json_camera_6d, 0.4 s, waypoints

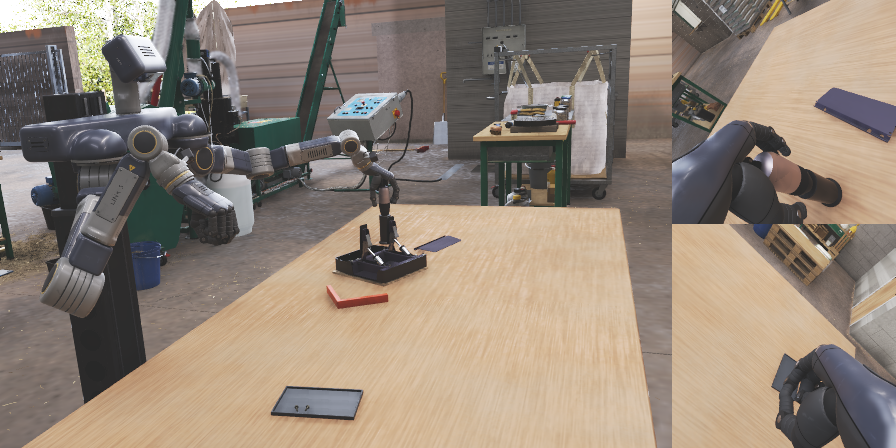R -232 46 1261, 6 97 24, 97 0 -24, 0, tips 16 44 106, 19 50 107, 6 43 71, -10 41 63, -21 39 58. L 160 -76 2144, 5 97 25, -88 16 -45, 56, tips 15 -12 124, 24 -82 125, 6 -82 125, -10 -40 67, -22 -39 59. Base. Camera 580, -6 -97 -23
{"right": {"position": [-0.232, 0.046, 1.261], "rotation": [0.236, -0.247, 0.940, 0.970, 0.002, -0.243], "gripper": 0.000, "thumb": [0.016, 0.044, 0.106], "index": [0.019, 0.050, 0.107], "middle": [0.006, 0.043, 0.071], "ring": [-0.010, 0.041, 0.063], "little": [-0.021, 0.039, 0.058]}, "left": {"position": [0.160, -0.076, 2.144], "rotation": [0.474, 0.196, -0.859, -0.879, 0.163, -0.448], "gripper": 0.056, "thumb": [0.015, -0.012, 0.124], "index": [0.024, -0.082, 0.125], "middle": [0.006, -0.082, 0.125], "ring": [-0.010, -0.040, 0.067], "little": [-0.022, -0.039, 0.059]}, "base": [0.000, 0.000, 0.000]}

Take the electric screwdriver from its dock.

{"right": {"position": [-0.232, 0.046, 1.261], "rotation": [0.236, -0.247, 0.940, 0.970, 0.002, -0.243], "gripper": 0.000, "thumb": [0.018, 0.046, 0.105], "index": [0.020, 0.048, 0.106], "middle": [0.006, 0.043, 0.071], "ring": [-0.010, 0.040, 0.063], "little": [-0.021, 0.039, 0.058]}, "left": {"position": [0.162, -0.054, 2.150], "rotation": [0.474, 0.196, -0.859, -0.879, 0.165, -0.448], "gripper": 0.036, "thumb": [0.016, -0.021, 0.124], "index": [0.023, -0.076, 0.125], "middle": [0.006, -0.076, 0.124], "ring": [-0.010, -0.040, 0.064], "little": [-0.021, -0.040, 0.057]}, "base": [0.000, 0.000, 0.000]}
